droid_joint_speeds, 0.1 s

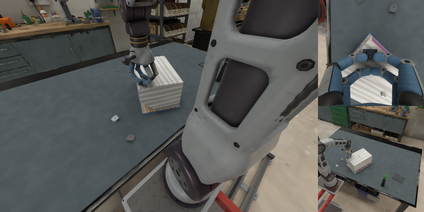R joints 13 -3 123 -2 60 -30, 669 -85 166, -1 -2 -100, 95 31 -2, 11, tips 18 -14 131, 18 12 131, -18 5 130, -18 -7 130. Torso joints 225. Base. Camera 311 138 439, 53 -45 -72, -65 -76 0

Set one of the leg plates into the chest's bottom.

[0.00, 0.00, 0.01, 0.00, -0.01, 0.00, 1.00, 0.000, 0.000, 0.000, 0.000, 0.000, 0.000, 0.000, 0.000, 0.000, 0.000, 0.000, 0.000, -0.013, 0.000, 0.000, 0.00]
